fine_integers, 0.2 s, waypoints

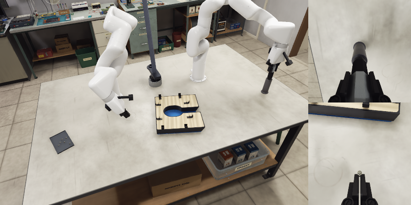R 365 -300 104, 8 45 -89, 98 -18 0, 2. L 394 668 192, 1 0 -100, 2 -100 0, 29. Camera 1276 -384 923, -74 21 -64, 32 95 -6
36457,-30021,10416,-21517,-17839,-5121,185,39387,66843,19216,31391,344,78,2873

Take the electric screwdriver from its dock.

36416,-30011,10381,-21565,-17827,-5103,0,39388,66833,20213,31376,331,69,92
